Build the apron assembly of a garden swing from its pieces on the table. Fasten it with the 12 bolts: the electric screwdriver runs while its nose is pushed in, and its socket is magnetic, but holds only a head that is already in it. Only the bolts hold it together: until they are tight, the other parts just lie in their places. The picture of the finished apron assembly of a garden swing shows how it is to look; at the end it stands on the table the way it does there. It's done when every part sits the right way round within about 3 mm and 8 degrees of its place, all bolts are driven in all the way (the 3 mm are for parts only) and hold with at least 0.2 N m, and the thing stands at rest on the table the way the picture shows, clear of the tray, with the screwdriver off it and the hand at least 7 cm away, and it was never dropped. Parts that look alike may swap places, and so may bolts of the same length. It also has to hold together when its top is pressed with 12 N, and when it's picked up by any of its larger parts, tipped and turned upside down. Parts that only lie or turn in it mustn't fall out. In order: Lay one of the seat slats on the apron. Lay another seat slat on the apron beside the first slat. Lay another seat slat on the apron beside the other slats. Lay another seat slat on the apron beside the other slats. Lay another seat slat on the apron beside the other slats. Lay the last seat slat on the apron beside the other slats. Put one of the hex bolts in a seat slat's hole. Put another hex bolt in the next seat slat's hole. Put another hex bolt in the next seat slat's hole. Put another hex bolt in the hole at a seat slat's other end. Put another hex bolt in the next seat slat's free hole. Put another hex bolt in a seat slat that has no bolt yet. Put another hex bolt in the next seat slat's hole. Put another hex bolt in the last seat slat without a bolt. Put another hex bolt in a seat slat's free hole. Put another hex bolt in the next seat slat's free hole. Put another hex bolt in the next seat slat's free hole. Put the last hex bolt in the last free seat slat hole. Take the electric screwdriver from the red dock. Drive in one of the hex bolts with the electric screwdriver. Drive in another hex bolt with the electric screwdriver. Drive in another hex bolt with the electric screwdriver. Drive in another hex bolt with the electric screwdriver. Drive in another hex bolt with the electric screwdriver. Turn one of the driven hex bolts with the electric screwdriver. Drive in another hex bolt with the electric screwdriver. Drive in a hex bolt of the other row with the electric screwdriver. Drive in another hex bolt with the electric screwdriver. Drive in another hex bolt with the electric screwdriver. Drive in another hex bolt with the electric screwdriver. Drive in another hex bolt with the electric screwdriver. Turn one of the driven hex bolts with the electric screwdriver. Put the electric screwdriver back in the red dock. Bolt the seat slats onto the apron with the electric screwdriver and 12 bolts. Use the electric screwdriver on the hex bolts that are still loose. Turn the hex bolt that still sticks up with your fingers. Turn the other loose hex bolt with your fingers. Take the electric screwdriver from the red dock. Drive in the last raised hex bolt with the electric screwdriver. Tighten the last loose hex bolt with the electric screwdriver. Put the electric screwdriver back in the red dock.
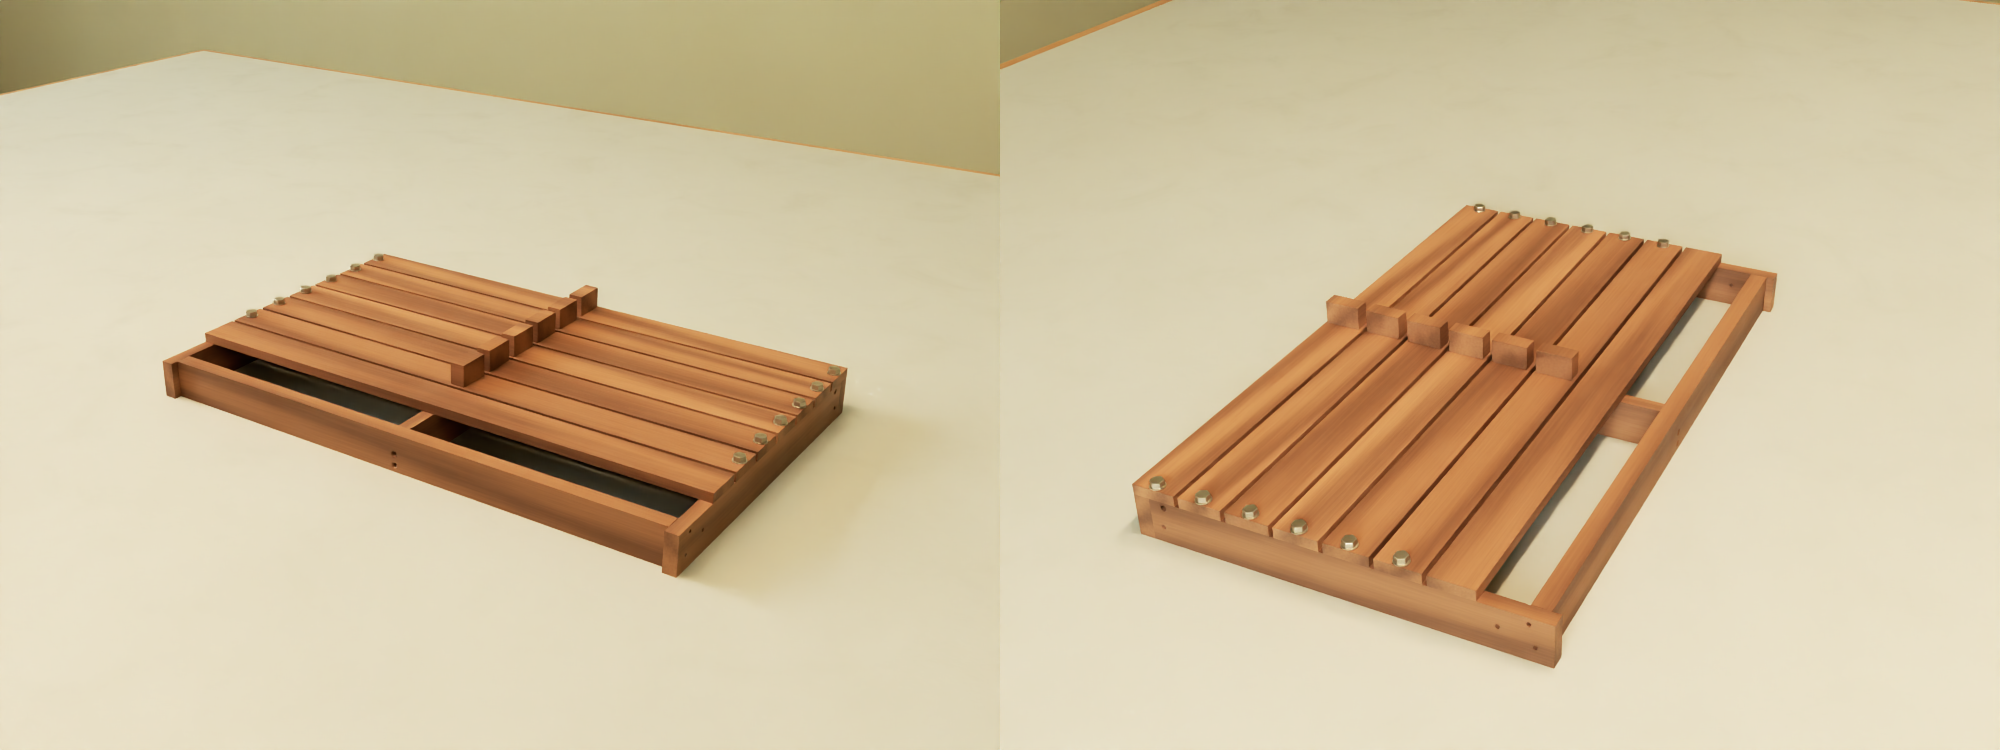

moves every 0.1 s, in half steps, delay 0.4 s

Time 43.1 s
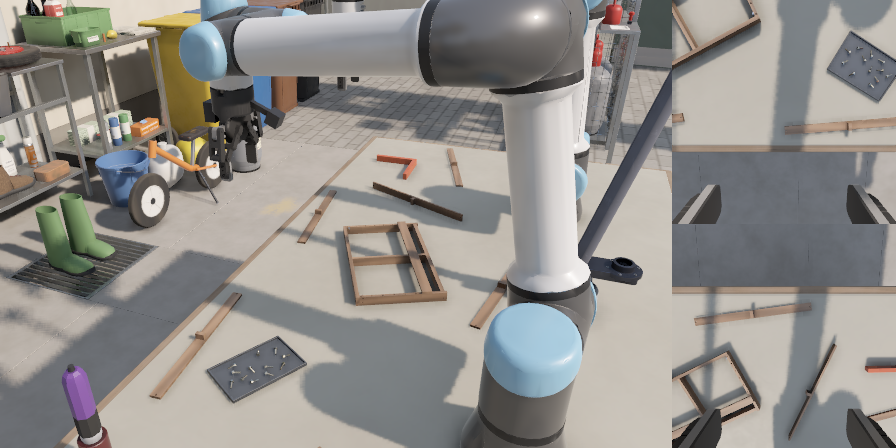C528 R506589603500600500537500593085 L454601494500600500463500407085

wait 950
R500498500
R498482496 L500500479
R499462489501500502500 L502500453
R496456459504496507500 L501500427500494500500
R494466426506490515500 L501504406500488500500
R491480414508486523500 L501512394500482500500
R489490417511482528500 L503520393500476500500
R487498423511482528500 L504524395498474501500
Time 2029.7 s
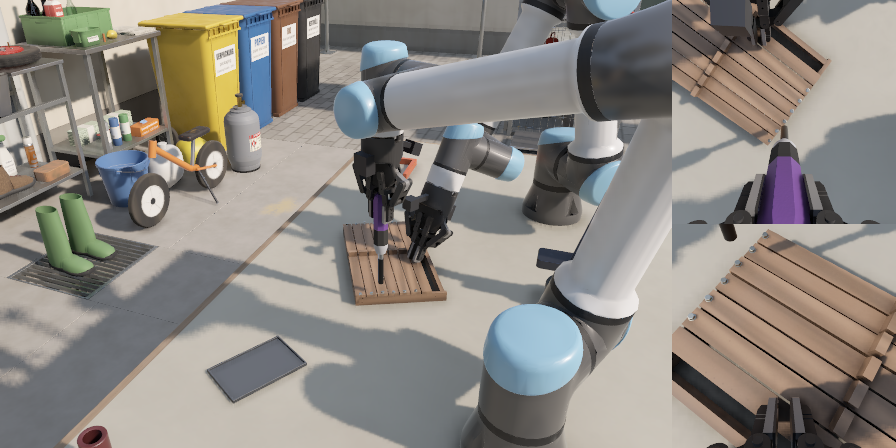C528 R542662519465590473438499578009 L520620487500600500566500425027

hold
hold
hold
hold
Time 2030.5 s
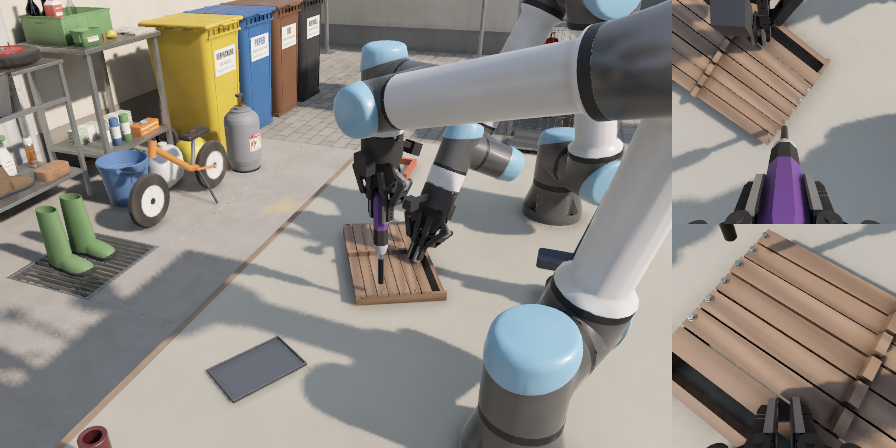C528 R542662519465590473438499578009 L520620487500600500566500425027

hold
hold
hold
hold
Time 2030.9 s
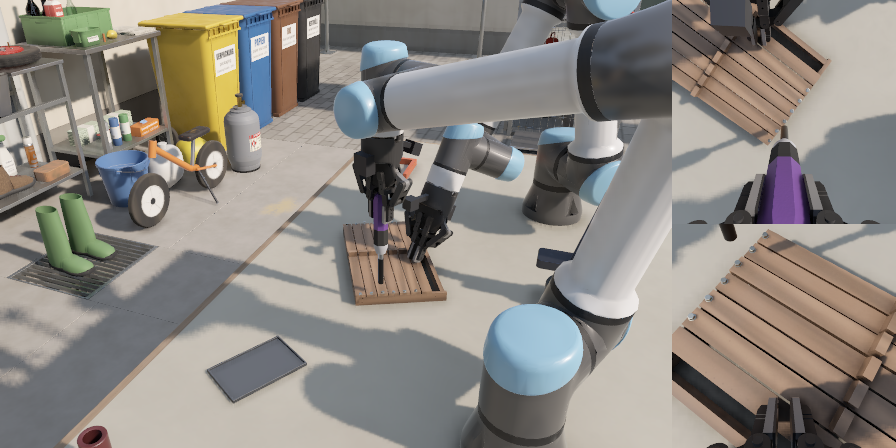C528 R542662519465590473438499578009 L520620487500600500566500425027

hold
hold
hold
hold
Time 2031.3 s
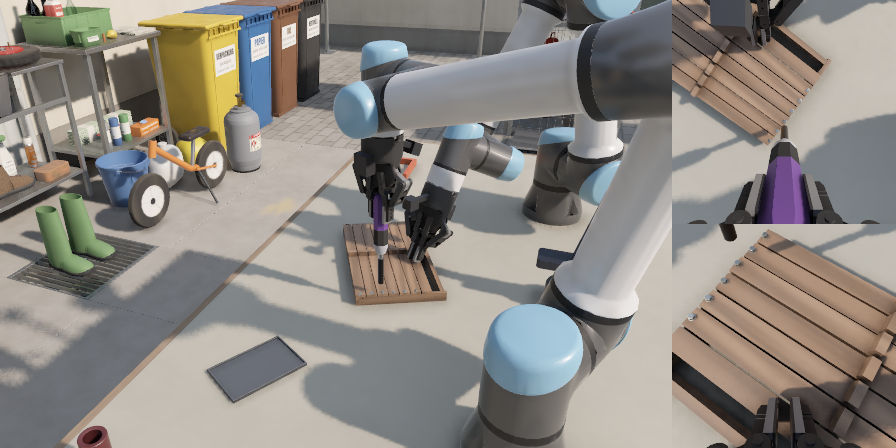C528 R542662519465590473438499578009 L520620487500600500566500425027

hold
hold
hold
hold
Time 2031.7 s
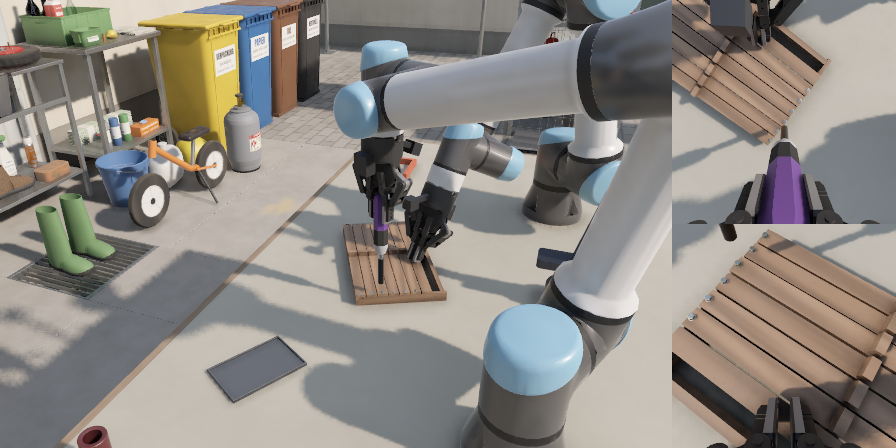C528 R542662519465590473438499578009 L520620487500600500566500425027

hold
hold
hold
hold
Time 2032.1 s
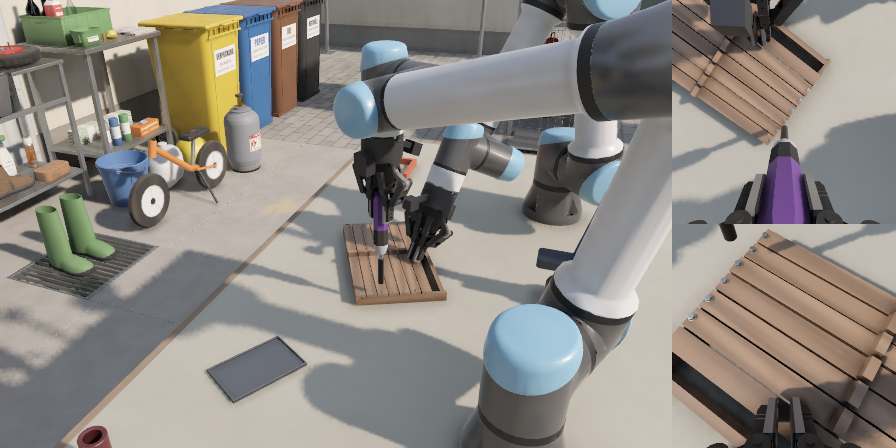C528 R542662519465590473438499578009 L520620487500600500566500425027

hold
hold
L500492500
L500472504
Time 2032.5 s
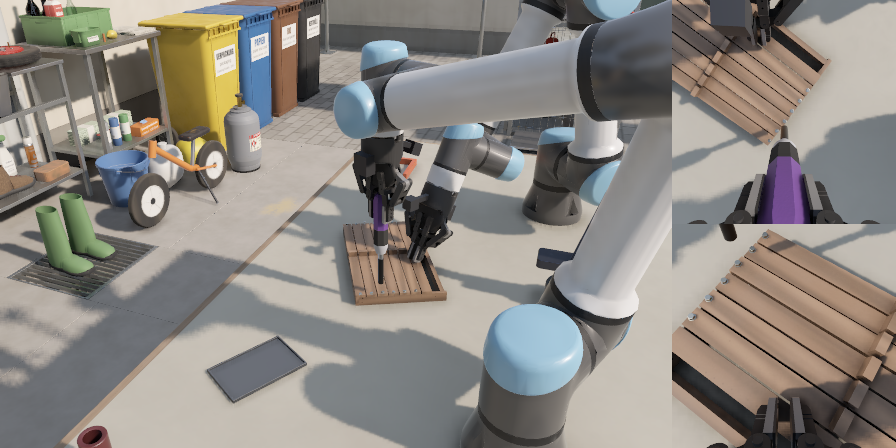C528 R542662519465590473438499578009 L520620487500600500566500425027

L498456517
L496452548500498500500
L495460574500496500500
L492474589500496500500
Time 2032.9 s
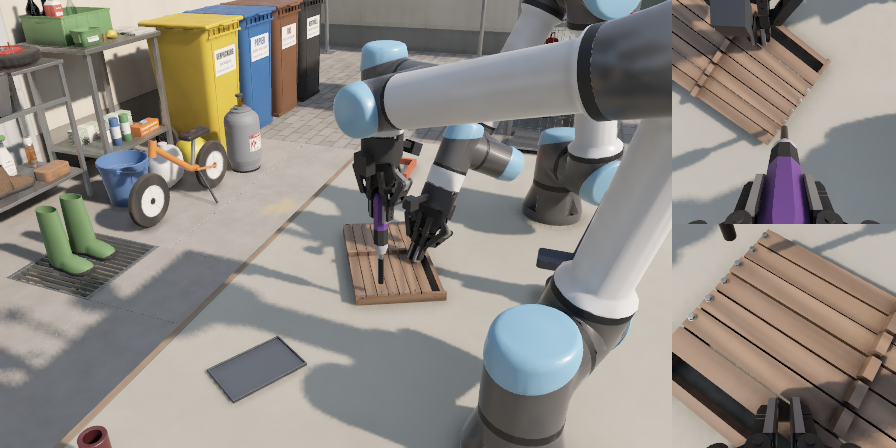C528 R542662519465590473438499578009 L520619487501600500566500425027

L490484599500496500500
L490492602500494500500
L490496603502494499500
L491500605503494501500
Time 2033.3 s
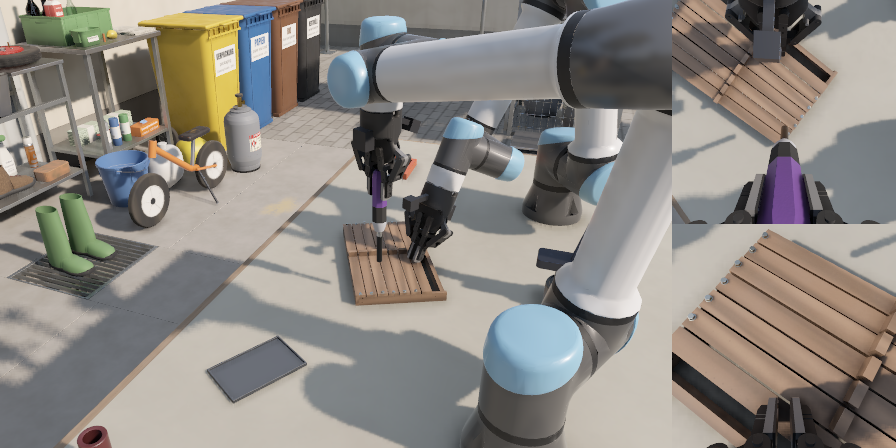C528 R542662519465590473437499578009 L519610498500600500567500426027

L493502609
L493504609503496501500
L493506609502494499500
L492510602500494500500
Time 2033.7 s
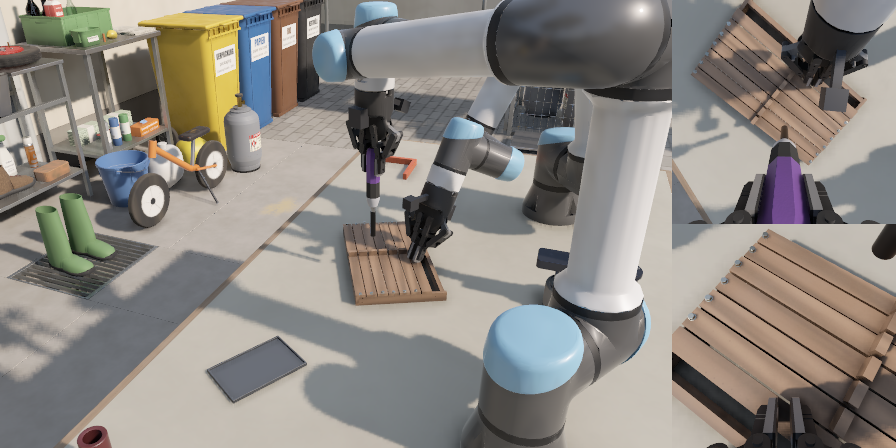C528 R542662519465590473437499578009 L517608521500600499570500429027

L494516597501496502500
L495528587503496501500
L496536571
L496540543502498499500
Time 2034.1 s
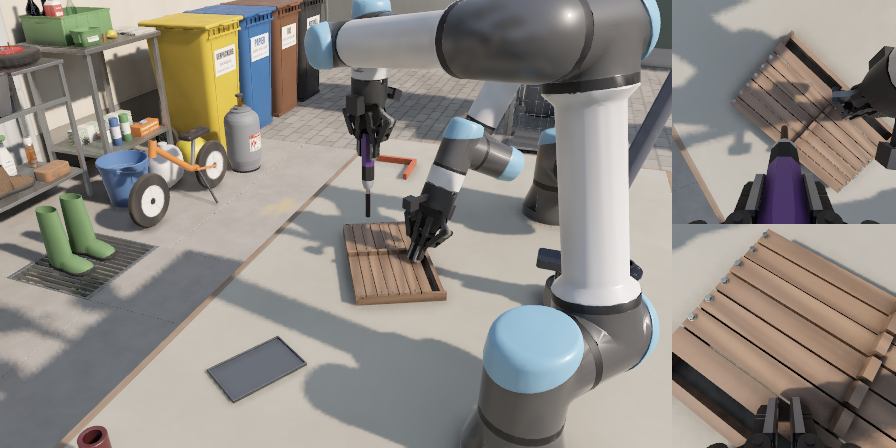C528 R542662519465590473437499578009 L515609544499600499573500432027

L499536519
L500520504
hold
hold
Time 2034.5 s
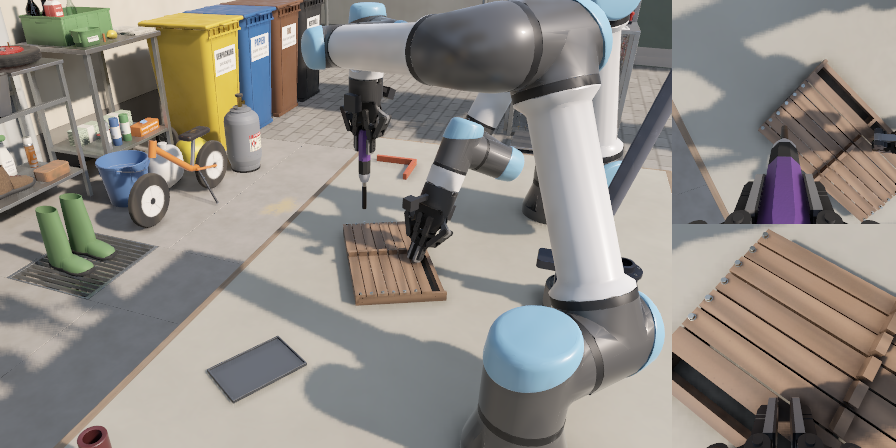C528 R542662519465590473437499578009 L514616561499600499575500433027

hold
hold
hold
hold
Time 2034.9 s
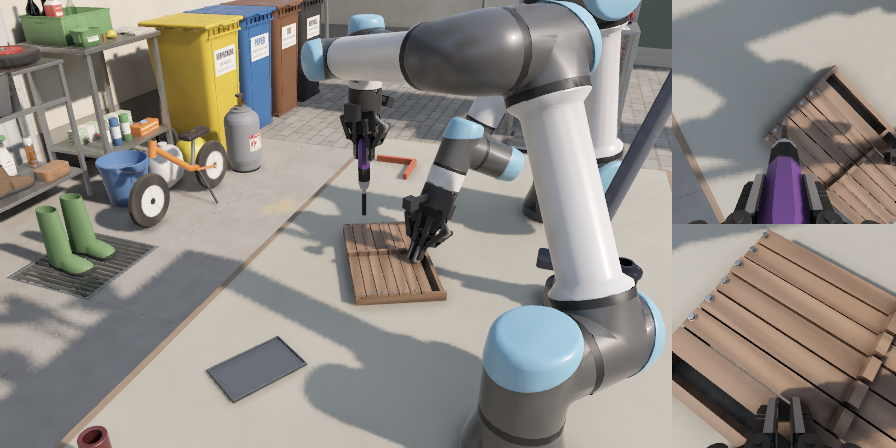C528 R542662519465590473437499578009 L514620562499600500575500434027

hold
hold
hold
hold
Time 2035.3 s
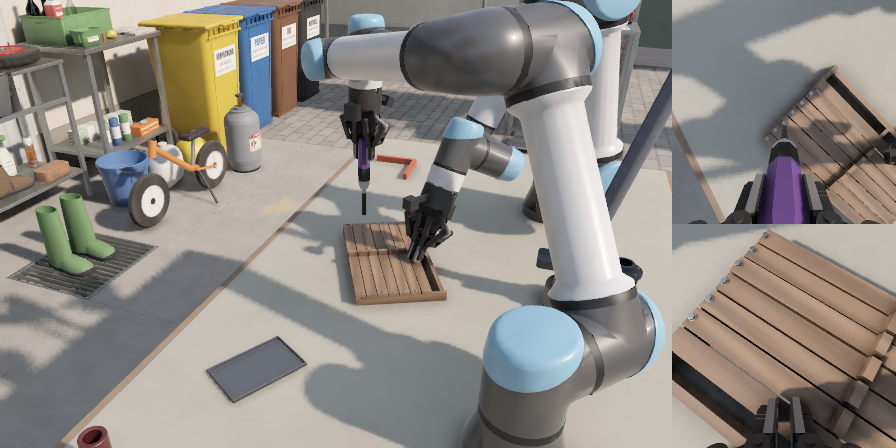C528 R542662519465590473437499578009 L514620562499600500575500434027

hold
hold
hold
hold
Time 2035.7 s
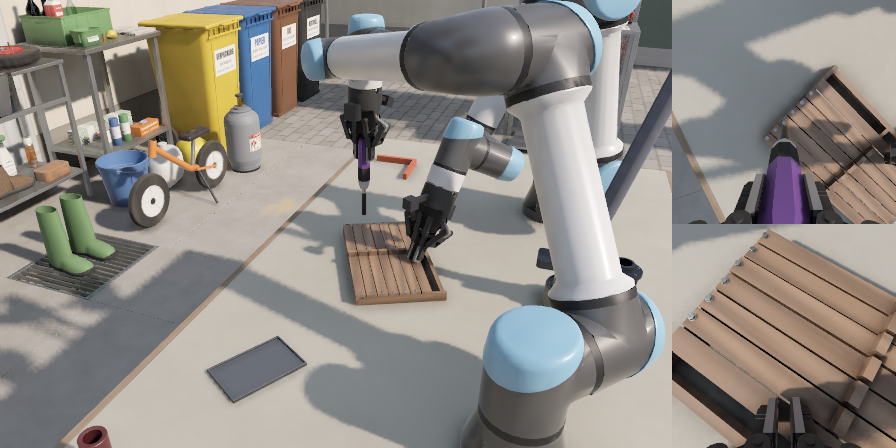C528 R542662519465590473437499578009 L514620562499600500575500434027

hold
hold
hold
hold
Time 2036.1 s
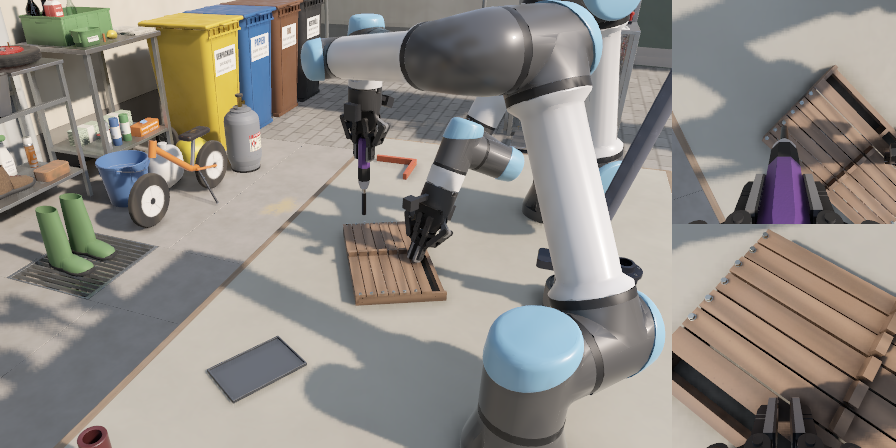C528 R542662519465590473437499578009 L514620562499600500575500434027

hold
hold
hold
hold
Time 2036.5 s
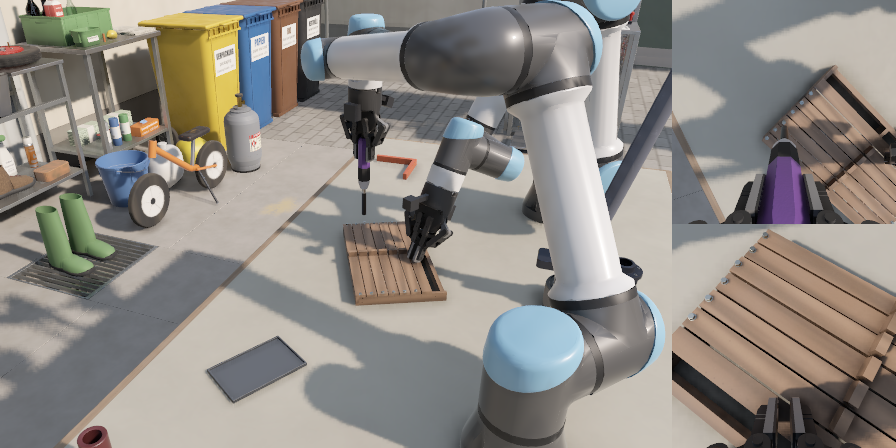C528 R542662519465590473437499578009 L514620562499600500575500434027

hold
hold
hold
hold
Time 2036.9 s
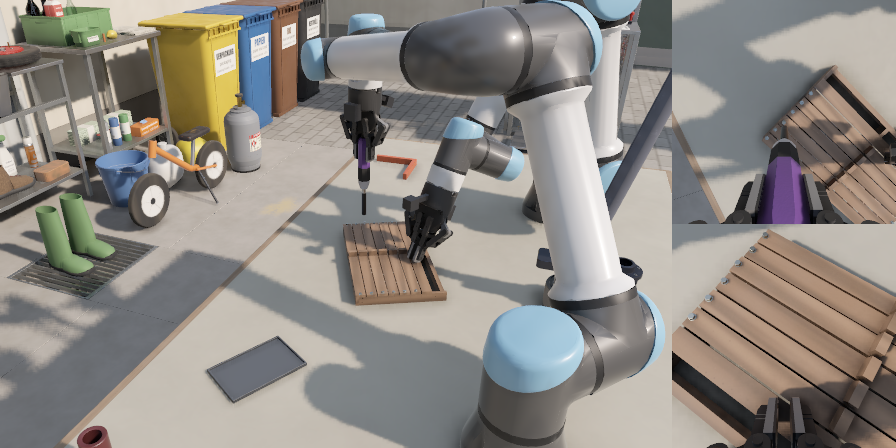C528 R542662519465590473437499578009 L514620562499600500575500434027

hold
hold
hold
hold
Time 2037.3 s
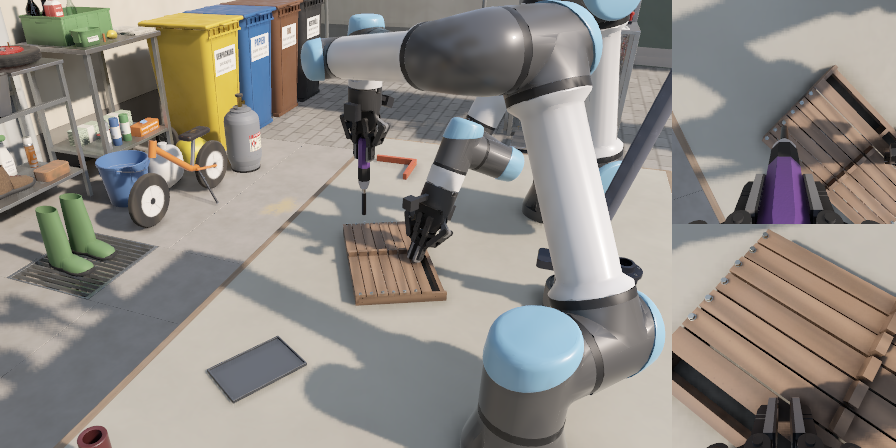C528 R542662519465590473437499578009 L514620562499600500575500434027

hold
hold
hold
hold
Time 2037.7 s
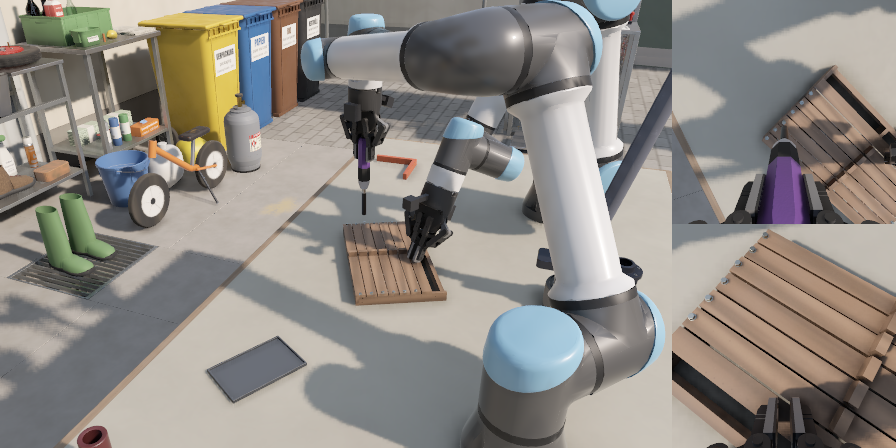C528 R542662519465590473437499578009 L514620562499600500575500434027

hold
hold
hold
hold
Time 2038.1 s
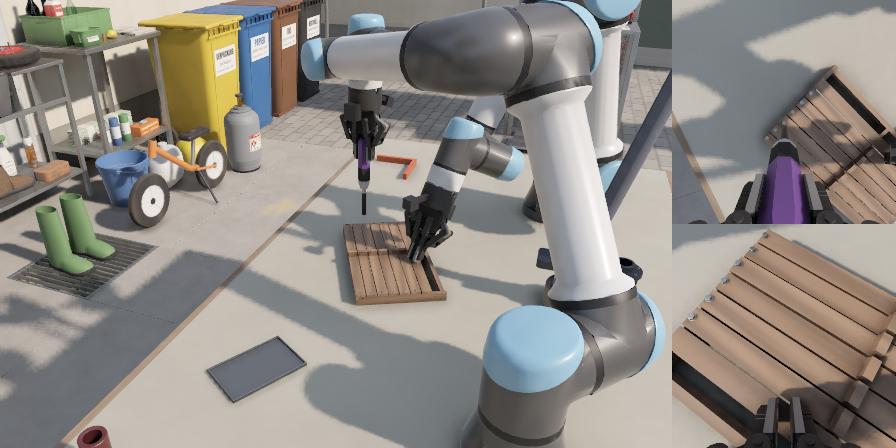C528 R542662519465590473437499578009 L514620562499600500575500434027

hold
hold
hold
hold
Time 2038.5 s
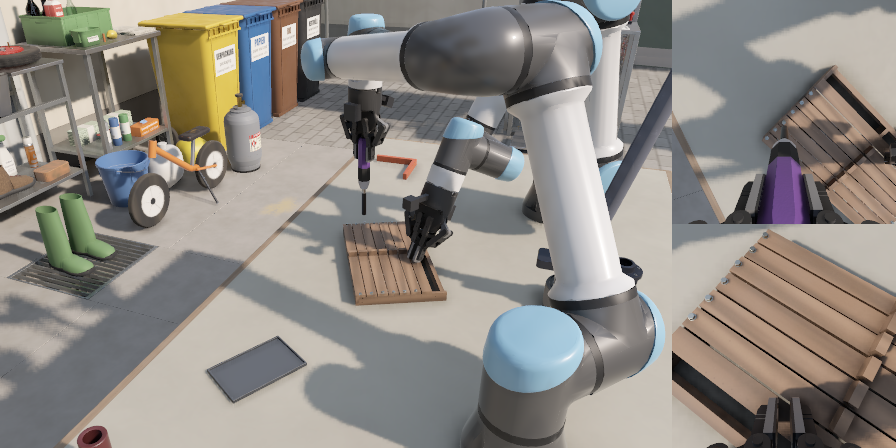C528 R542662519465590473437499578009 L514620562499600500575500434027

hold
hold
hold
hold
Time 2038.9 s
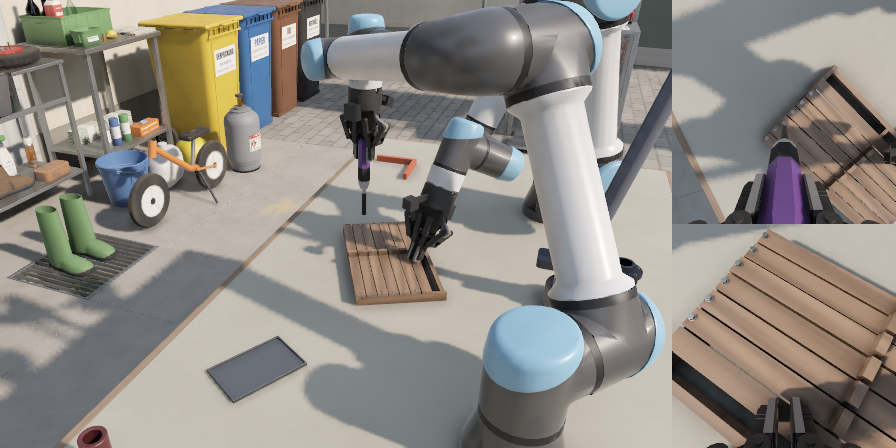C528 R542662519465590473437499578009 L514620562499600500575500434027

hold
hold
hold
hold
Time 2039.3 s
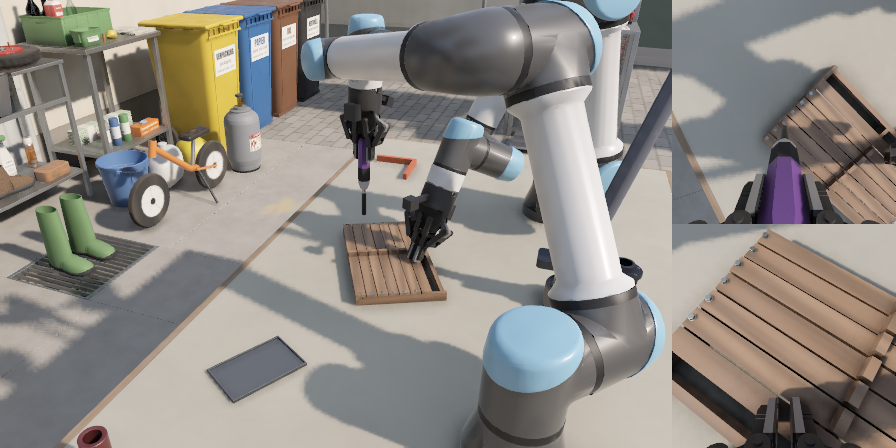C528 R542662519465590473437499578009 L514620562499600500575500434027

hold
hold
hold
hold
